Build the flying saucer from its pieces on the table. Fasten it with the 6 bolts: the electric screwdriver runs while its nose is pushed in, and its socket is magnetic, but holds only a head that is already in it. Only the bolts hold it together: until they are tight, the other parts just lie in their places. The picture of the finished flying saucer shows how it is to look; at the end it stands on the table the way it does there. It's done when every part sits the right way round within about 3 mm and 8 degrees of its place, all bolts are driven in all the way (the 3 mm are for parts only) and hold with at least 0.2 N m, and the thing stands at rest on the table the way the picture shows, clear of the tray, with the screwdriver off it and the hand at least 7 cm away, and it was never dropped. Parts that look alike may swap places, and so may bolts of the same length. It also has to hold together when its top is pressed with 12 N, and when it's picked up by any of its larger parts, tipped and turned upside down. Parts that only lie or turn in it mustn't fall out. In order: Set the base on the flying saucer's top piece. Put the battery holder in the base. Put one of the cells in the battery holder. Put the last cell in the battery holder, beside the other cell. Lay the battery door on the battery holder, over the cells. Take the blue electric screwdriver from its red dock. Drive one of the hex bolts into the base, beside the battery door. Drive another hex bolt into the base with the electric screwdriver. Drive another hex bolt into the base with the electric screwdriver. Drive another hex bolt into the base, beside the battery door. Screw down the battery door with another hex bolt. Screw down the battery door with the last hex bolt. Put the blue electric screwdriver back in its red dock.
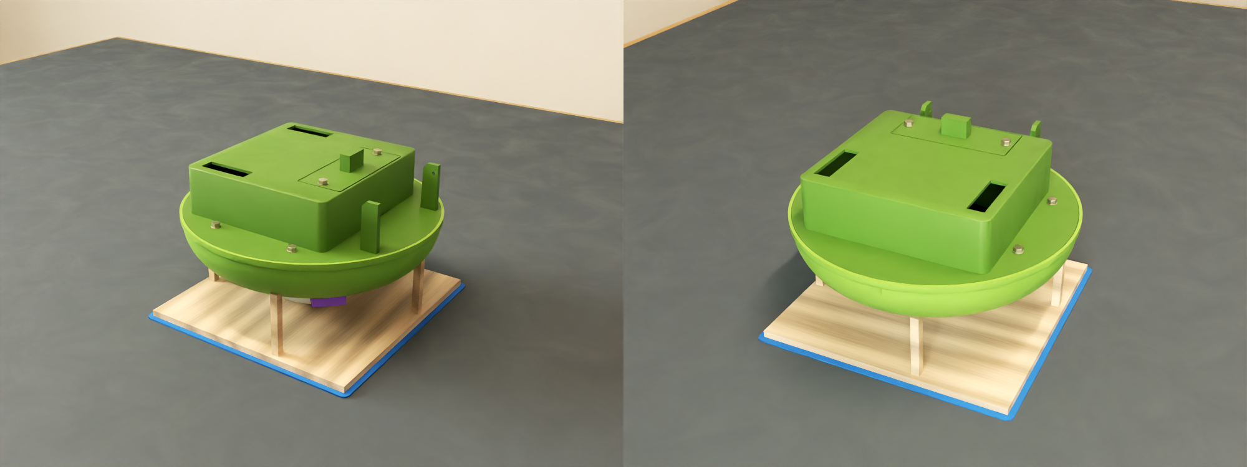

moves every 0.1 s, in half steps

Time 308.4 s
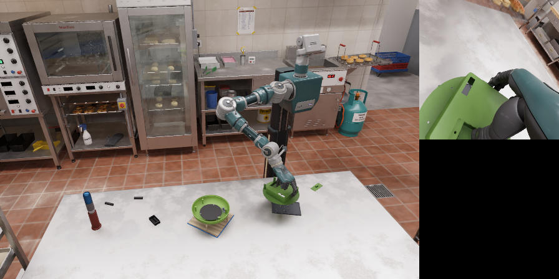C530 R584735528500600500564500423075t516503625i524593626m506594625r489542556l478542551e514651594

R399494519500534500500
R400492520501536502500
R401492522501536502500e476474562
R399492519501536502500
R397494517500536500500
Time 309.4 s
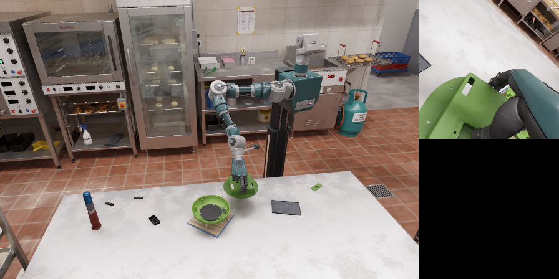C530 R529733537500600501504501400075t515503625i523593626m506593625r489542556l478542551e504638624

R403498518500538500500
R407498517501538502500
R412498516501538502500
R415496516500536503500e499506521
R423496517498536501500
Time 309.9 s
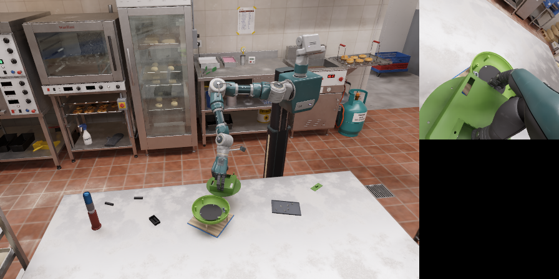C530 R505733541500600501471501404075t515503625i523593626m506594625r489542556l478542551e504636631

R433496514500538500500
R445496509500536500500
R460500505501530502500
R471500503500522503500
hold
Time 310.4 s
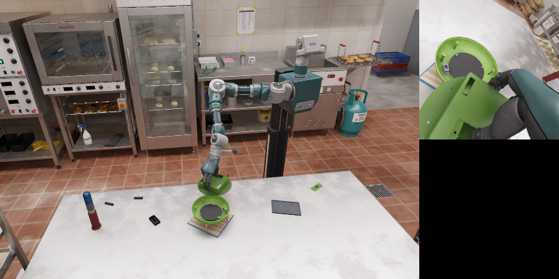C530 R493733542500600500447500415075t515503625i523593626m506594625r489542556l478542551e504638633

hold
hold
hold
hold
hold
hold
hold
hold
hold
hold
R501498502
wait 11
R501498489t500516500i500491500
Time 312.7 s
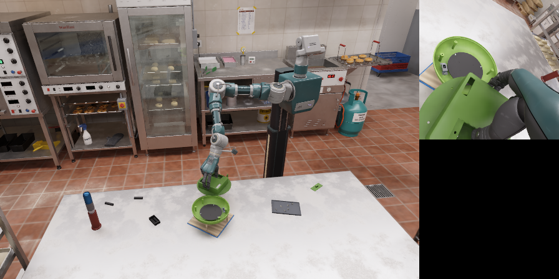C530 R493733542500600500447500415075t515503625i523593626m506594625r489542556l478542551e504638633

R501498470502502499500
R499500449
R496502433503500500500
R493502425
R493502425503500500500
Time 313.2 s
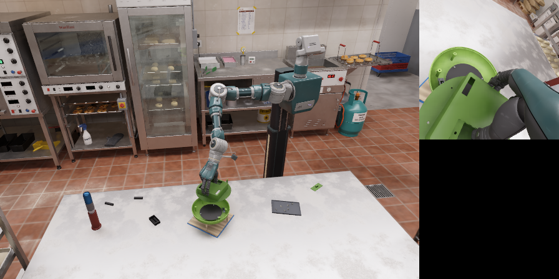C530 R492733528500600502447502416075t515503625i524593625m506593625r489542556l478542551e505641620

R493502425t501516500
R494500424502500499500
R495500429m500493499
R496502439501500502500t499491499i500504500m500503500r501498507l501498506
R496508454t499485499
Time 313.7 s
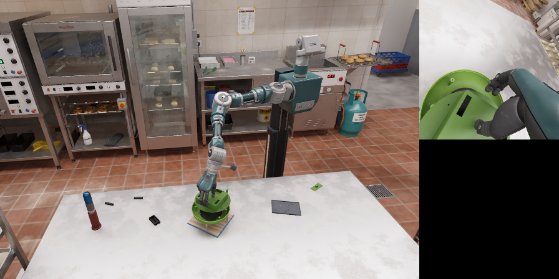C530 R490734509501600504447504416056t516515625i523586626m506588625r490542557l478541552e510647603

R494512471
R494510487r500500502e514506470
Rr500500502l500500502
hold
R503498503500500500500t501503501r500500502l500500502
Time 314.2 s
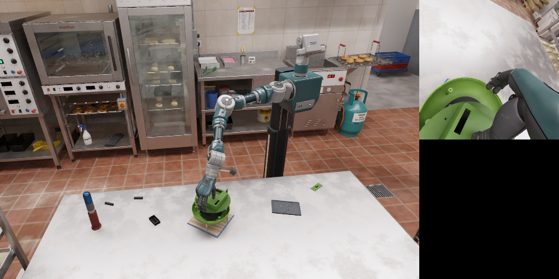C530 R488736505501600505447505416078t514499624i524592626m506592625r490540564l479540558e513649597

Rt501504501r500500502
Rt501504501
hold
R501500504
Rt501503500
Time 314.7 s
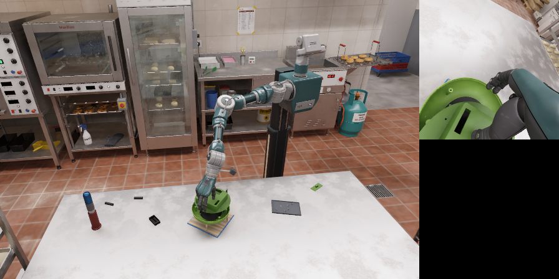C530 R488736504502600505447505416075t515501625i524592626m506592625r490540566l479540559e513649597

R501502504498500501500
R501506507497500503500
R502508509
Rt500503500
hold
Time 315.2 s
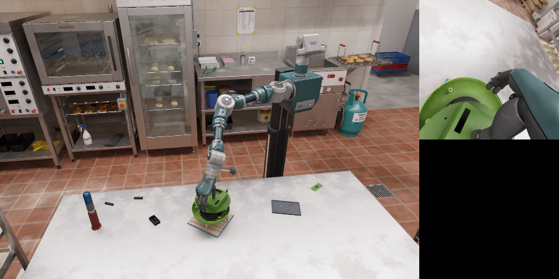C530 R488735505501600504446504416075t516502624i524592626m506592625r490540566l479540559e512649598

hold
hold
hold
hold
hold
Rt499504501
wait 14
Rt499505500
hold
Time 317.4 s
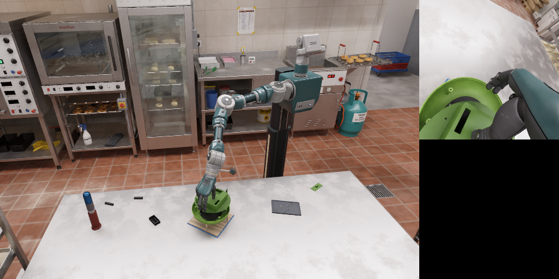C530 R489736505502600504446505416075t515501625i524592626m506592625r490540566l479540559e513649597

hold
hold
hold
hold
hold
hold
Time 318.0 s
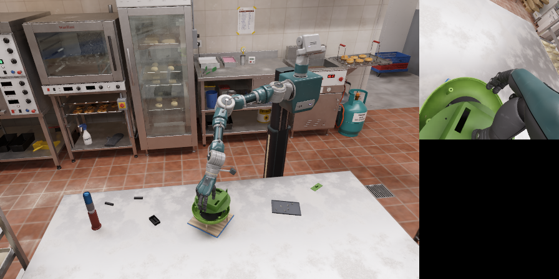C530 R489736505502600504446505416074t515502624i524592626m506592625r490540566l479540559e513649597

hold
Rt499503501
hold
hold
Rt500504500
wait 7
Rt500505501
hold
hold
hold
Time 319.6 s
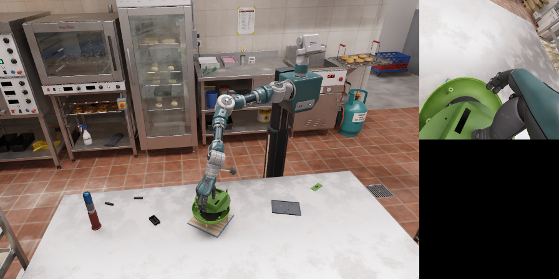C530 R489735505502600504446505416075t515502625i524592626m506592625r490540566l479540559e513649597

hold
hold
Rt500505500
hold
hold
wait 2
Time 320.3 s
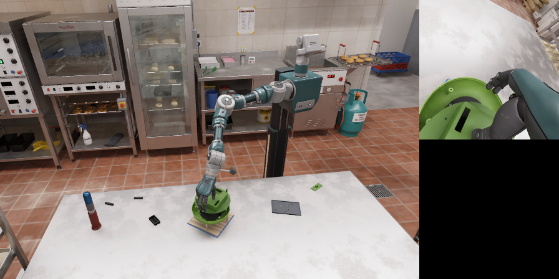C530 R489736505502600504446505416074t515503624i524592626m506592625r490540566l479540559e513649597

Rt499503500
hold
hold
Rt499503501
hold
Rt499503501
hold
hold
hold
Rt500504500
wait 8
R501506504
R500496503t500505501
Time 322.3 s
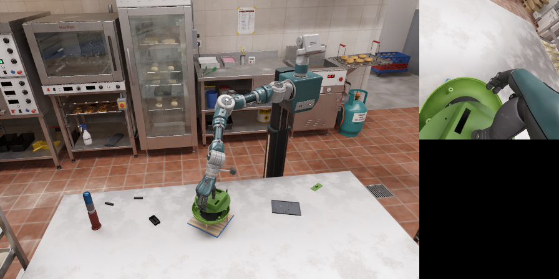C530 R489736505502600504446505416075t515501624i524592626m506592625r490540566l479540559e513649598

R501486507t500501501i500504500m500504500
R502482519497500503500t500493501i500509500m500509500
R506482536496500501500t500486499i500511499m500511500
R506484552496500501500t500488498i500508499m500508500
R507488556496500501500
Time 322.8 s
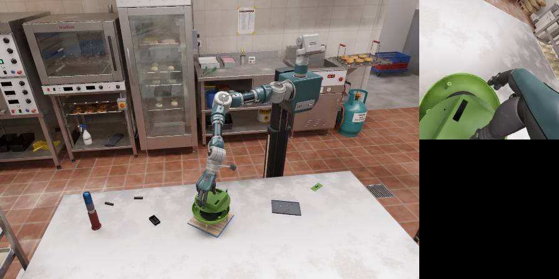C530 R489732511500600502446502416096t515492624i524603625m506603625r490540566l479540559e509645605

R509492549
R509496536498500501500
R505498519
hold
hold
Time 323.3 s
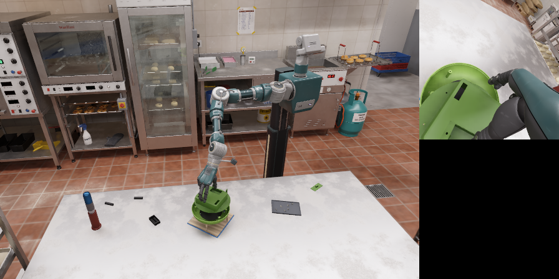C530 R490731518499600501446500416096t515489623i524604625m506604625r490540566l479540559e507643612

R503498503
hold
hold
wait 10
R503502503
R503514503499502498500
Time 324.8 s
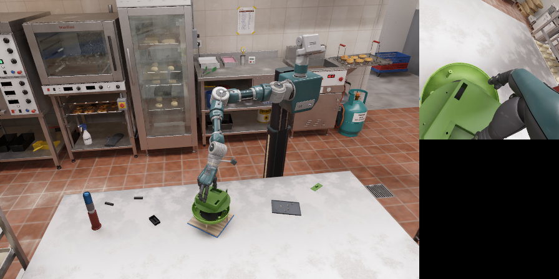C530 R490732518500600501446500416096t515489623i524604625m506604625r490540566l479540559e507643612

R501526504
R501528504497500500500
R503524503
R503520503
R504516505
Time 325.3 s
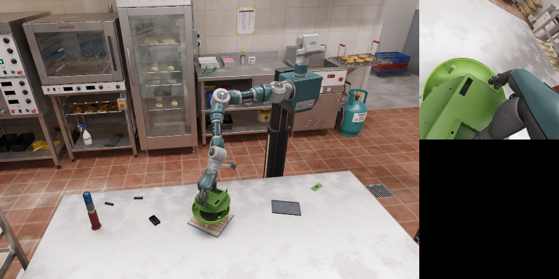C530 R490739518500600499446500416096t515489623i524604625m506604625r490540566l479540559e508644609

R504508505
R503502503
hold
Rt500506501i500497501m500497500
Rt500507501i500495501m500496500
Rm500495500
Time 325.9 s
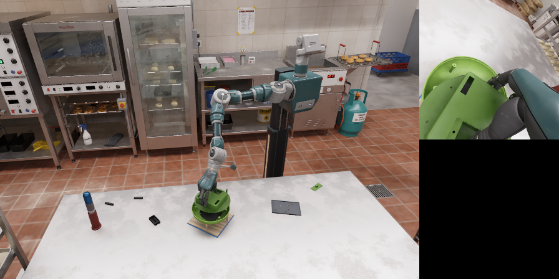C530 R490739518500600499446500416091t515495624i524600626m506601625r490540566l479540559e508644609

Ri500497500m500496500
Rt500503501i500501500m500499500
Rt500509501i500498500m500497500r500500498l500500499
Rt500512501i500495501m500495500r500500497l500500497
Rt501517501i499492501m500493500
Rt501516500i500493501m500493500r500500497
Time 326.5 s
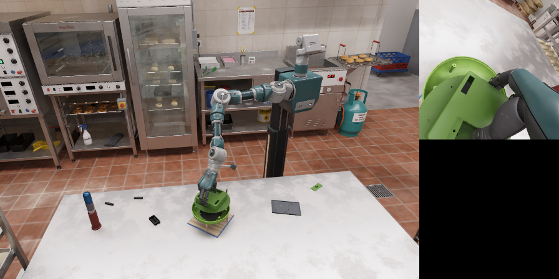C530 R490739519500600500446500416078t515503625i524596626m506595625r490540563l479540557e508644609

Rt501515500i500493500m500492500r500500497l501501498
Rl501501498
Rt501515500m500492500r500500497l501501498
Rt500516500i499493501l500500498
Rr500500497l500500498
Rl500500498
Rr499501498
Rl500501499
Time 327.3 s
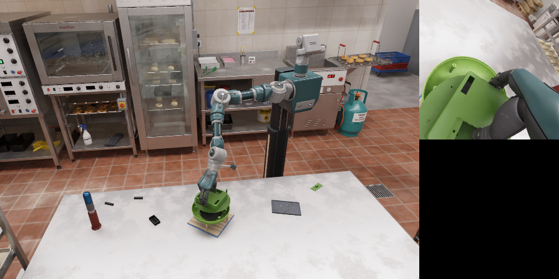C530 R490739519500600500446500416076t515503625i523594626m506594625r491540558l479541552e508644609

hold
Rr500501499
hold
Rr500501499l500500499
Rr500502499
hold
hold
hold
hold
hold
hold
hold
hold
hold
hold
Ri500493501
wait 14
R501496502
R503486500
R501476492500500500500
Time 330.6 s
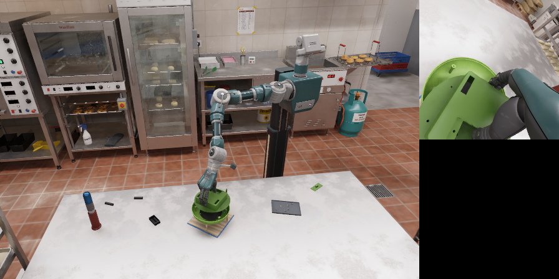C530 R490738518500600500446500416076t515503625i524594626m506594625r490543556l478542551e508644609

R500476474502500499500
R498488457506500498500
R498496450506500498500
R496502454506498498500t501516500
R493506467
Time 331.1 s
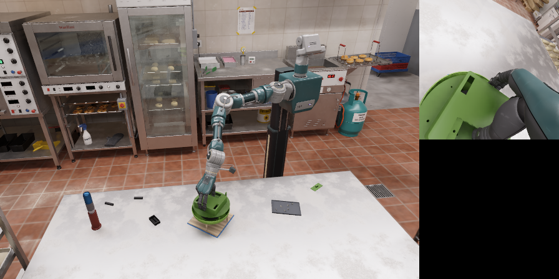C530 R488736507502600505447505416076t515504625i524594626m506594625r490543556l478542551e511647601

R495506481
R498504494
hold
hold
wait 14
R504500505
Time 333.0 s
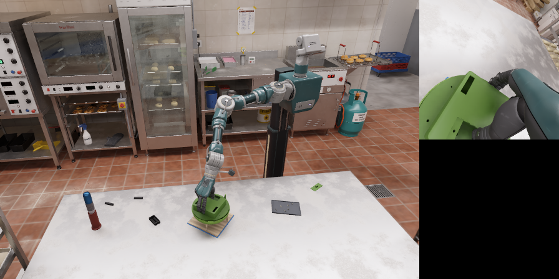C530 R487738505502600504446505416076t515504625i524594626m506594625r490543556l478542551e513649597

R504502505
R505502506502500499500
R504502505
R504502505
R504502505
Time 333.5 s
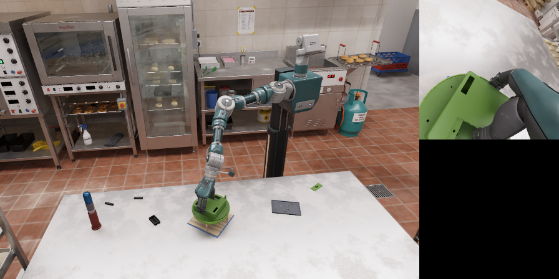C530 R488739505503600505446506416076t515504625i524594626m506594625r490543556l478542551e513649597

R504500505
R503500503
R503498500
R502498499
R500496497
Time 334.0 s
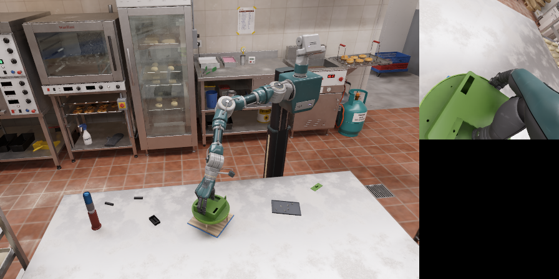C530 R488739505503600505447506416076t515504625i524594626m506594625r490543556l478542551e513650596

R500498500
R503500503496500501500
Ri500494500
R503500503497500503500
R503500503497502503500
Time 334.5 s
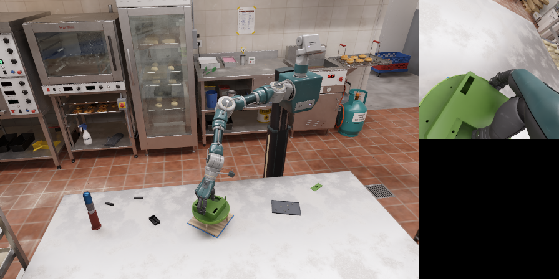C530 R487740505502600503447503416076t515503625i524593626m506593626r490543556l478542551e513650596

hold
R503500503498500501500
R504500505
Rt501516499i499494500m500493499
Rt501513499m500494499
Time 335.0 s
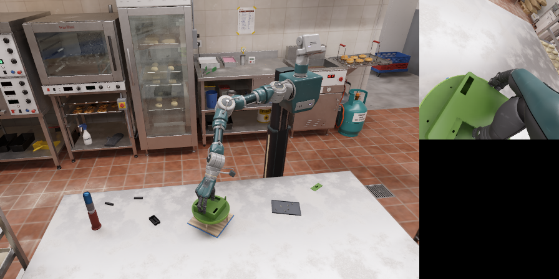C530 R488739505501600502446502416071t515506625i524592626m506592625r490544556l478541551e513650597

R501508504498500501500t500505500i500497500m500497500r500499502l500499502
R501506504t500498500i500501500m500500501r500498503l500499503
Rt500496500i500503500m500502500
Rt500496500i500503500m500503500
Rt500496500i500504500m500503500
Rt500496500i500504500m500503500
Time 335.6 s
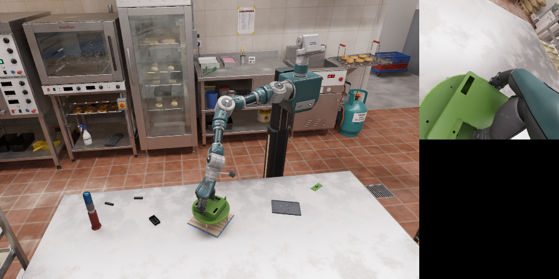C530 R488740505501600502446502416077t515502624i524594626m506594625r490542559l478540553e513650597

Rt500492500i500505500m500505500r500500503l501499502
Rt500491500m500505500r500499505l501499504
Rr500499505l501499504
Rt500499500r500499504l500500504
Rt500498499i500504499m500504500l500500502
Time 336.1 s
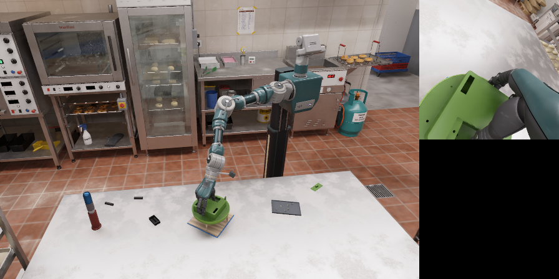C530 R488740505501600502446502416093t515492624i524600626m506600625r490540565l479539558e513650597

Rm500504500r500500502
Rl500500501
hold
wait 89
Re500512500
hold
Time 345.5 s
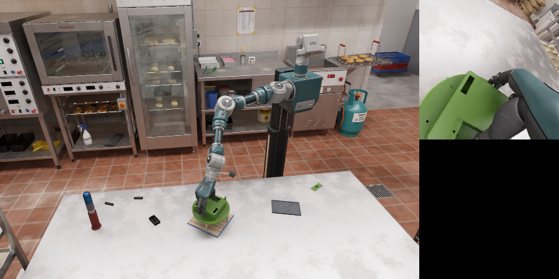C530 R488740505501600502446502416096t515490623i524604625m506604625r490540566l479539560e513650597

hold
hold
Re502512499
hold
hold
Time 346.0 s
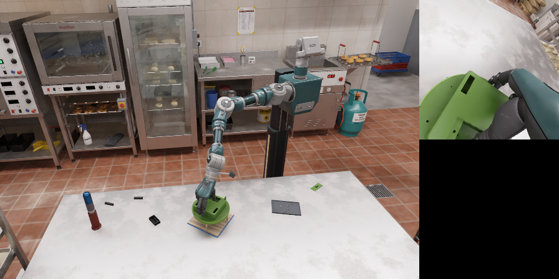C530 R488740505501600502446502416096t515490623i524604625m506604625r490540566l479539560e512652598

Re503512500
hold
Re503516503
hold
Re504518502
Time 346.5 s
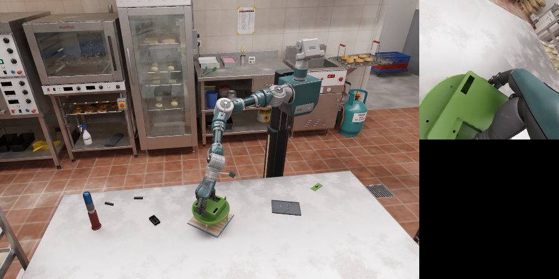C530 R488740505501600502446502416096t515490623i524604625m506604625r490540566l479539560e512654600

Re505520503
Re505528506
Re505540512
Re504552517
Re505568525
Re505588532
R504498502e511610538
Re514632543
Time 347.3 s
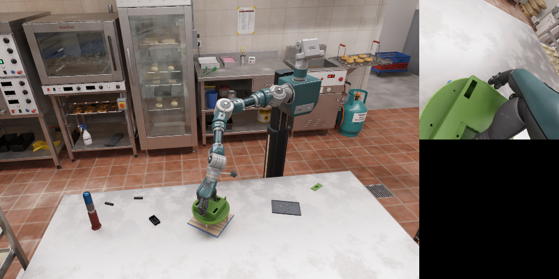C530 R491739502500600501449501414096t515490623i524604625m506604625r490540566l479539560e512654599

Re519654554
R458516543e518666568
R422540569
hold
hold
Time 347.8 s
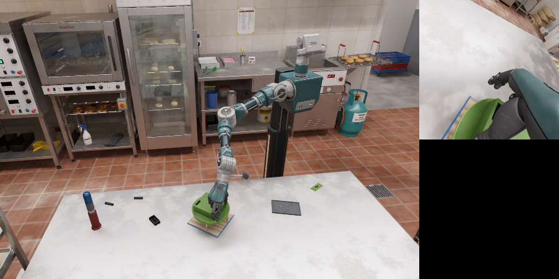C530 R502737494502600500455501411096t518489623i524604625m506604625r490540566l479539560e516665596

hold
hold
R449518548t479502502
R494500508t488506502
R506466495t498502501
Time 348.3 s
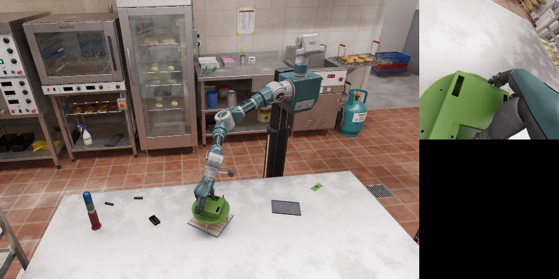C530 R487739506501600502446502416096t514489623i524604625m506604625r490540566l479539560e514675607

R507448499
R505440503t501500500
R504436505
R501440504
R504452505
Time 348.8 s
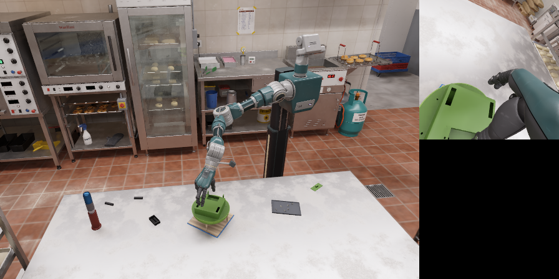C530 R487726505500600501446501416096t515490624i524604625m506604625r490540566l479539560e511669608

R504468505
R503484503
R501494504
hold
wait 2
B499498500
